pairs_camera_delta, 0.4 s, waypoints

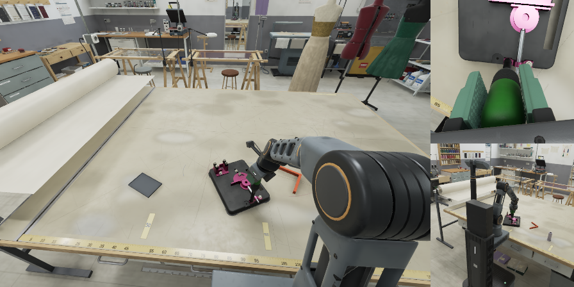R 158 133 690, -20 56 81, 79 -40 47, 36. Base. Camera 1502, 0 -77 -64

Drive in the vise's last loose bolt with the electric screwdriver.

position x=+0 y=+2 z=+2 rotation rx=+0.1 ry=+0.1 rz=-0.2 grip=-9 | base forward=+0 left=+0 turn_left=+0.0
